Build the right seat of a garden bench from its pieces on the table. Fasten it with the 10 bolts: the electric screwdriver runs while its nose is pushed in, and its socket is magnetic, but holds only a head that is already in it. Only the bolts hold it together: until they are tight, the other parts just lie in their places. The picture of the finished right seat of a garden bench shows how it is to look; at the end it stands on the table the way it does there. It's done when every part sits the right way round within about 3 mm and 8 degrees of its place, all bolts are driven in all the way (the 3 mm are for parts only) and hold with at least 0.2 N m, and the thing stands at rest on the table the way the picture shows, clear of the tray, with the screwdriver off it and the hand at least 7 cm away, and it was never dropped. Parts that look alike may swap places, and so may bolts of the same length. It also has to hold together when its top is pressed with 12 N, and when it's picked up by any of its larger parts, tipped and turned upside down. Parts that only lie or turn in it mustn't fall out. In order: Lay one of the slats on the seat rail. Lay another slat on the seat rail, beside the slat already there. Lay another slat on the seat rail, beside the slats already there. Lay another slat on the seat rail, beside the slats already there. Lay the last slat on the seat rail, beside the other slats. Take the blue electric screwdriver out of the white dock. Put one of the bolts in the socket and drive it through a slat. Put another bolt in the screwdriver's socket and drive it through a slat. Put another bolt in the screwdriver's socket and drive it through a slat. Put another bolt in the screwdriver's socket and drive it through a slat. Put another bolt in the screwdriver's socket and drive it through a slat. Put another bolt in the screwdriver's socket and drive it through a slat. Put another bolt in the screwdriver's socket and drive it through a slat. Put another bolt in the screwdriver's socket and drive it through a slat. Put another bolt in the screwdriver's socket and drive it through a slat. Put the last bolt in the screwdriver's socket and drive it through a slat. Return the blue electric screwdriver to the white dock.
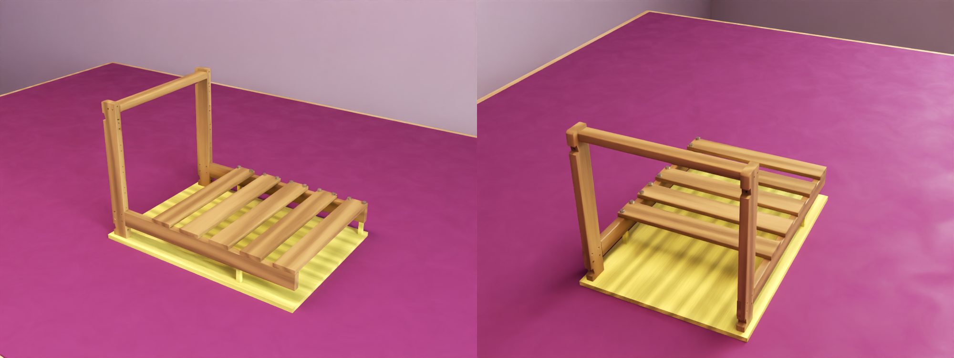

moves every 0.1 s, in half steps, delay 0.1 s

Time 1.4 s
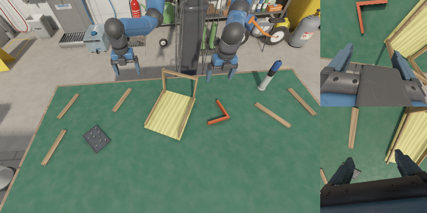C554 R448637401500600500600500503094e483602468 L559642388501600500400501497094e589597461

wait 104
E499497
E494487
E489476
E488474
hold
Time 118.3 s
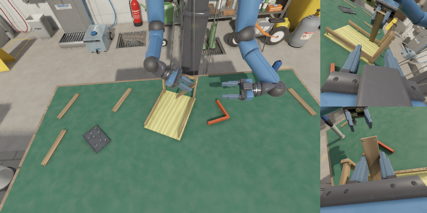C554 R527653385581554477465513407029e485621479 L567654380403520514507467594056e599619443

R483552507515500558500 L605510497518466458500
R483550507515500558500 L605510497518464460500
R483548507515498558500 L607510499518464458500
R482550509515498558500 L609510498520466458500
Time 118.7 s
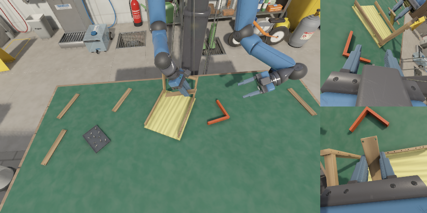C554 R524665387550586486461508408029e488621475 L590657380413549494470458585056e600621452

R480550509515500556500 L611510496520468458500
R481548507516500552500 L611510496520468459500
R485546506515498548500 L614510499520468459500
R489546505509498533500 L615510503523470461500
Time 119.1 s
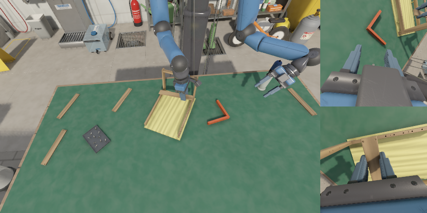C554 R520676388511599498459503409029e493618469 L615659380435575484437460567056e603621452

R494546502504500514500 L616510507526470464500
R498538501 L613512514529470468500
R498528501 L609516521532472471500
R498516501498500501500 L606518524533472477500
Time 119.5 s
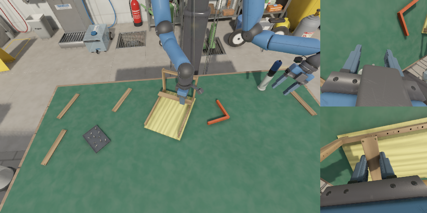C554 R519685389500600501460501409029e496617465 L640661382460591489416468543056e609619448

L606520526534472481500
R502500501 L603524529531470484500
L599526532524468481500
L597530530512466476500
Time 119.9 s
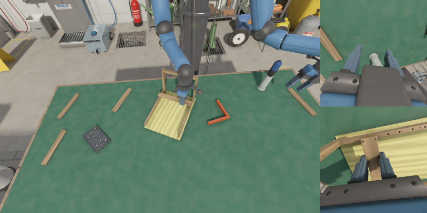C554 R519687389500600500460500409029e496617465 L663666388473596504405472515056e619614441

L599532530503466472500
L597534532499468471500
L595536531497470474500
L579540527496476478500
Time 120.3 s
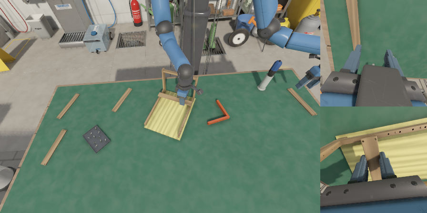C554 R519687389500600500460500409029e496617465 L684674396490600502401491489056e625612442

L559542520498484484500
L534538510499492490500
L513532501
L501520498
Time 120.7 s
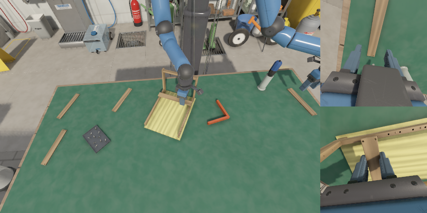C554 R519687389500600500460500409029e496617465 L695682399500600501402500479056e629611443

hold
hold
hold
hold
hold
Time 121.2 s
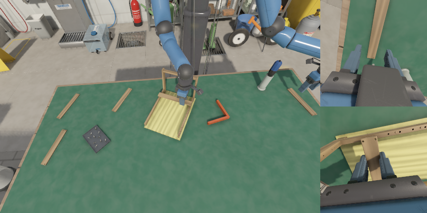C554 R519687389500600500460500409029e496617465 L695684399500600500402500479056e629610443

hold
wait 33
R499504498
R499510498
R499512498
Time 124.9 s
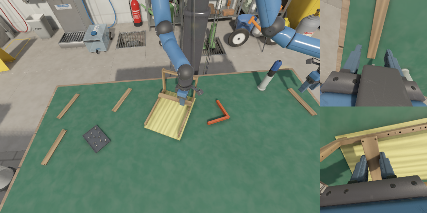C554 R519688389500600500460500409029e496617465 L695684399500600500402500479056e629610443

R499512498
R499508498
R498506501
R499506502500502500500
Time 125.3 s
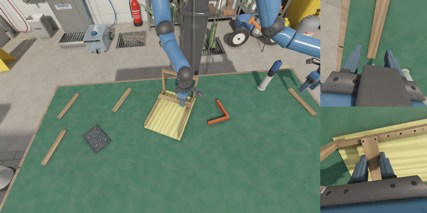C554 R519690388500600500460500409029e496617464 L695684399500600500402500479056e629610443

R501506502499504498500
R501506502499504498500
hold
hold
hold
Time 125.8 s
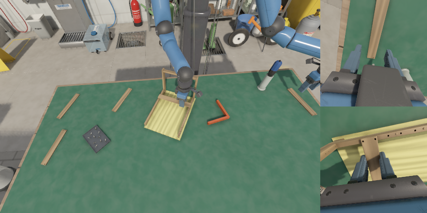C554 R518690389500600500459500409029e496616464 L695684399500600500402500479056e629610443

hold
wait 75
R501504502 L500504500500500500494
R501500502502500501500 L499516498
R498498501502500501514 L499534498
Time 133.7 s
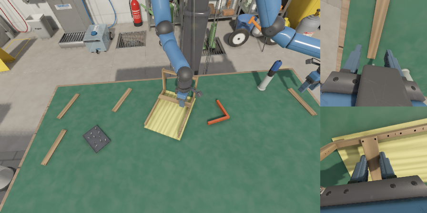C554 R518690388501600500459500409029e496617464 L695685399500600500402500479056e629610443

R498498501500500500509 L498552499500500500504
L498556501
L498548501
L499538502498500501500
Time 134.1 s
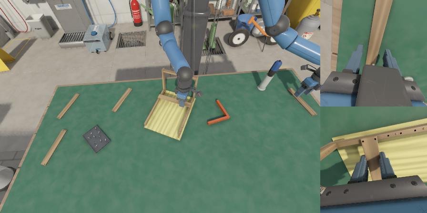C554 R518690389501600500459500409034e496617464 L695696399500600501402500479050e632608441

L500530500
L502520499
L502508499
hold
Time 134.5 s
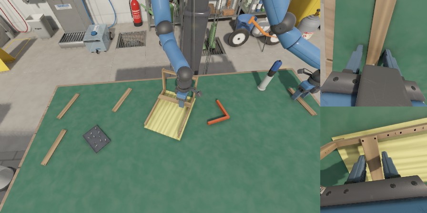C554 R518690389501600500459500409038e496617464 L695702399499600500402499479050e636605438

hold
L498500501500500500460
L498500501500500500460
L500500500500500500460
hold
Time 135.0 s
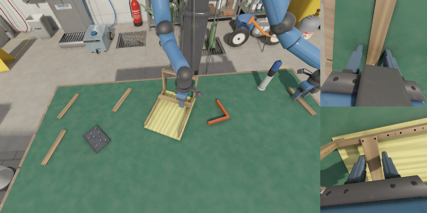C554 R518690389501600500459500409038e496617464 L695702399500600500402500479050e636605438

L498500501500500500463
hold
hold
hold
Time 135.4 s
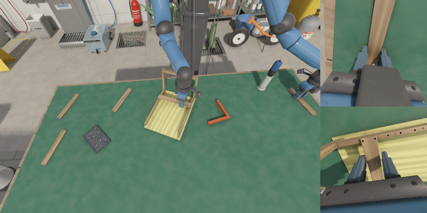C554 R518690389501600500459500409038e496617464 L695702399500600500402500479029e636605438

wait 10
R500492500 L500492500
R500484500 L500482500
R500472500 L500470500
R501460502500500500508 L498460499
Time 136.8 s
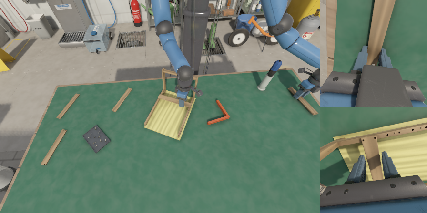C554 R518688389501600500459500409038e496617464 L695699399500600500402500479029e634606439

R500452500499500496500 L480458495501506504500
R502448499497500490500 L458460488503510510500
R505448497493500473500 L431464483504516515500
R510450491490500453500 L411466478503524520500
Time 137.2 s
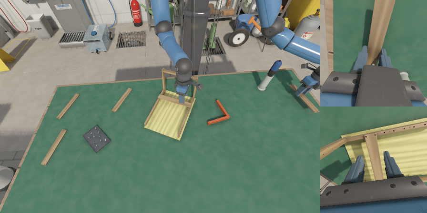C554 R519677388507600498459501409046e495618466 L688690397496600501401496484029e629610442

R512452489487500441500 L404464473502528524500
R512450491484500438500 L401458470503532528500
R511452493484500438500 L398460473500534531500
R511452493484500438500 L396464475498534533500
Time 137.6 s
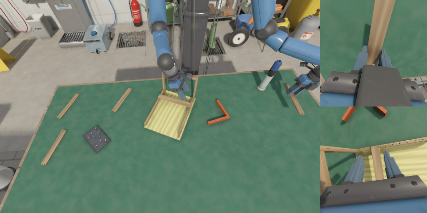C554 R521666386548587488461509408046e489620472 L667681391479597506403478506029e622613441

R511452493484500438500 L394466480497536536500
R511450493486500438500 L392468483493536537500
R509448494486500438500 L392472483481532532500
R507446494484500440500 L394476482469528525500
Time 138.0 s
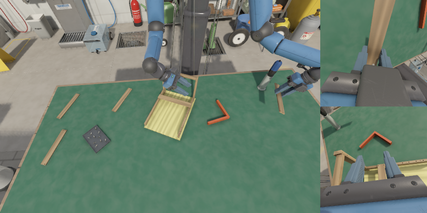C554 R524655385582553479467515407046e485621476 L644674387457590510416456532029e617614440

R505442495484500440500 L393478485467526523500
R503438495486500440500 L392480489468524527500
R509450496490500453500 L393484493469524533500
R519466493492500469500 L391488495472526536500
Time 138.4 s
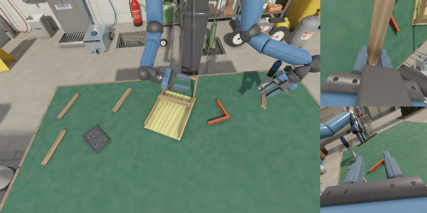C554 R525642383596510475474518405046e483620475 L620670384442581499434453558029e607619447

R527480491496500485500 L389490496477528539500
R529492490498500494500 L388490498480528542500
R519498495 L388488500480528542500
L391484502481530544500
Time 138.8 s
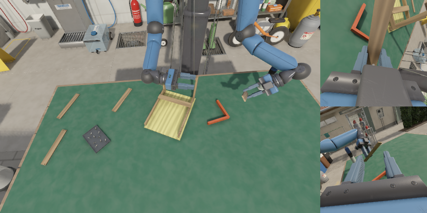C554 R530638381597499475476518405046e483620473 L596667383421561502463449578029e602620450

R501500502 L391482504481532546500
L394482505481532544500
L394484505483530544500
L395486503483528544500
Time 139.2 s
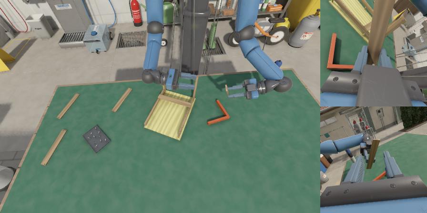C554 R530638381597499475476518405046e484620473 L572664385407533517501455590029e600620447

L396484498480520541500
R500500500 L396484498479508537500
R500500500 L401486499481502530500
L410490497483500523500
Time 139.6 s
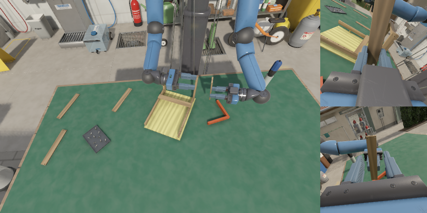C554 R530638381597499475476518405046e484620473 L549660385404509527524473593029e596618440

L433494497488500518500
L458496497494498510500
L479498497497498505500
hold
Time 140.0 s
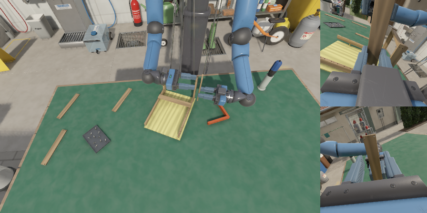C554 R530638381597499475476518405046e484620473 L536659384404500527526483595029e592617437

hold
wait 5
L500498500
hold
hold
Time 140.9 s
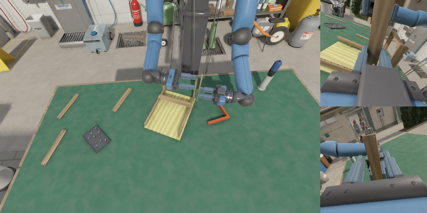C554 R530638381597499475476518405046e484620473 L536659384404500526526483595029e591617437

hold
L500500500
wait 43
R504498499
R510498497
R520498497
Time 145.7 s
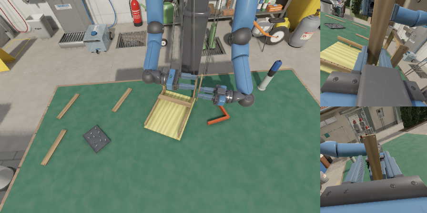C554 R531638381597499475476518405046e484620473 L536659384404500526526483595029e591617437

R530500494501502502500
R530502494
R522502498500502500460
R510500499498502501460
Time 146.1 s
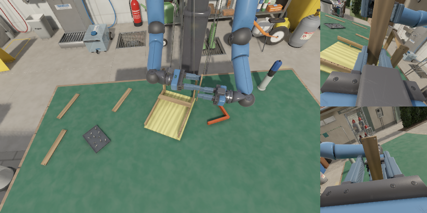C554 R537638380597500474474518405046e485620473 L536659384404500526526483595029e591617437

R502500501498500501460
R500500500500500500500
R500498500500500500464
R500498500
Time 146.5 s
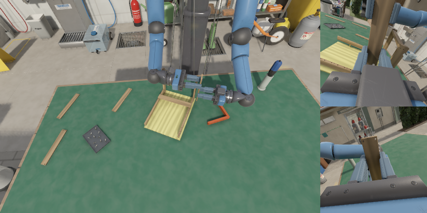C554 R538639380596500474474517405029e485620473 L536659384404499526526483595029e591617437

L500500500500500500515
hold
hold
hold
hold
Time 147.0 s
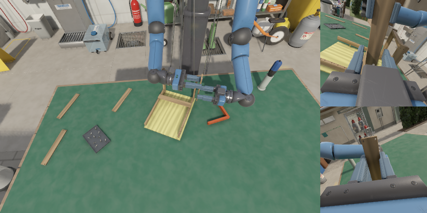C554 R538638380597500474474517405029e485620473 L536659384404499526526483595044e591617437

R494500502 L506500498
R486500504 L516500498
R476500504501500502500 L529498492
R469500502502500508500 L539498490
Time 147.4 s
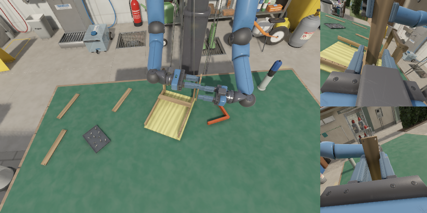C554 R536638380596500474474517405029e485620474 L537659384404499526526483595044e592617436

R464508495506500521500 L545494484500498492500
R462518489510500539500 L551490480499494480500
R466532488513500550500 L548488479498488468500
R478546493514500552500 L546484478499482455500
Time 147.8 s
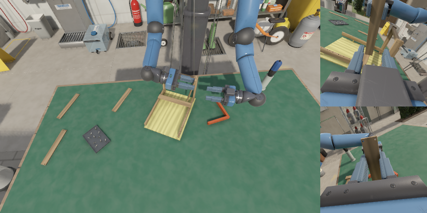C554 R528641379595517474471517406029e483620473 L547658380403507524523482596044e595617437

R484554496514500552500 L544484478496478447500
R485556498515500556500 L544486478496476445500
R483554498515500558500 L546488478496474445500
R483554498515500558500 L545488476495472443500
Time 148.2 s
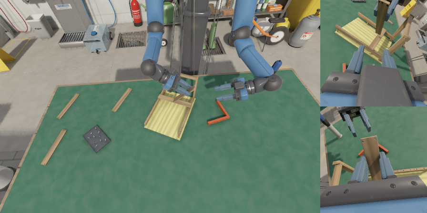C554 R524652378580556479465514407029e484619471 L558655375410544508499480598044e595621449

R483554498515500558500 L545486476494470444500
R482552501515498558500 L547484475494470446500
R478552502515498558500 L550482477494470446500
R475552498515500558500 L552480476492470446500
